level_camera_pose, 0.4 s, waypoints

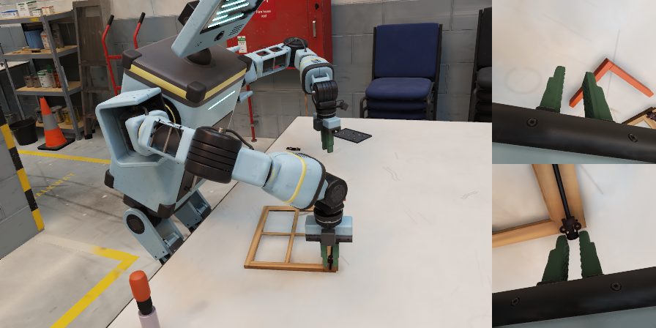R 133 713 912, 0 100 0, 98 0 -21, 15. L 220 642 1457, 0 100 0, 36 0 -93, 24. Base. Camera 755, -5 42 91, 99 11 0
R533678478500600500598500479015 L555661614500600500536500407024 B500500500

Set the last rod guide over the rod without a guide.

R533680478500600501598500479011 B499500500
